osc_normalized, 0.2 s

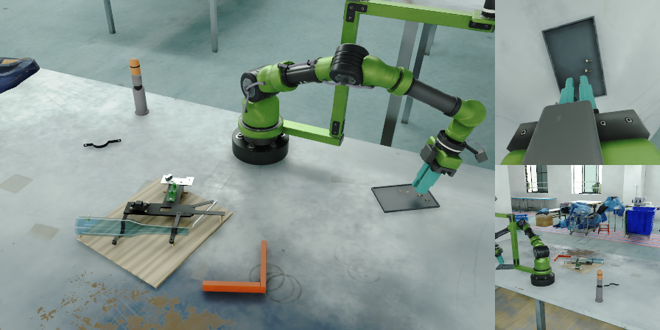R 42 463 41, 15 -27 -95, -87 -49 0, 12. Camera 1054 430 787, -73 -33 -60, -41 91 0

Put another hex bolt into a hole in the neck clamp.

[0.003, 0.000, -0.015, 0.020, 0.024, 0.069, 0.74]
